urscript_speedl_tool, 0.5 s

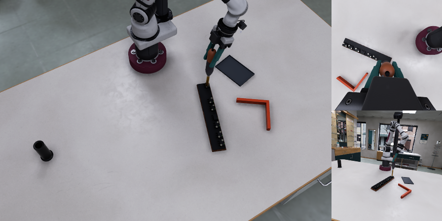R 154 982 797, -29 95 -14, -45 0 89, 32. Camera 1184, -1 86 51, 100 1 0

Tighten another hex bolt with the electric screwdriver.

speedl(in_tool([-0.002, 0.000, 0.007, 0.00, 0.00, 0.00]), a=5)
rq_move(254)
